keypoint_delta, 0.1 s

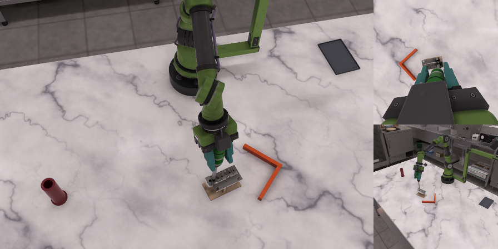R 83 885 411, 15 94 -31, -90 0 -44, 39. Camera 1096, 0 86 50, 100 0 0

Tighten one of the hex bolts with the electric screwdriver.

R501503502466500485534500518
